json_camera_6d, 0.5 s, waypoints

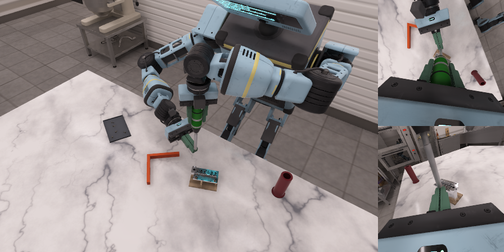R 17 85 895, 55 72 -42, -82 40 -40, 1. L 25 -26 774, -1 70 71, 99 -7 9, 35. Base. Camera 798, 1 -70 -71
{"right": {"position": [0.017, 0.085, 0.895], "rotation": [0.121, -0.570, -0.813, -0.825, 0.398, -0.402], "gripper": 0.001}, "left": {"position": [0.025, -0.026, 0.774], "rotation": [-0.112, -0.711, 0.694, 0.994, -0.072, 0.086], "gripper": 0.035}, "base": [0.000, 0.000, 0.000]}

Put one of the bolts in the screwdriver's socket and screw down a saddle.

{"right": {"position": [0.017, 0.085, 0.896], "rotation": [0.121, -0.570, -0.812, -0.827, 0.395, -0.401], "gripper": 0.009}, "left": {"position": [0.025, -0.027, 0.773], "rotation": [-0.112, -0.714, 0.692, 0.994, -0.075, 0.084], "gripper": 0.000}, "base": [0.000, 0.000, 0.000]}
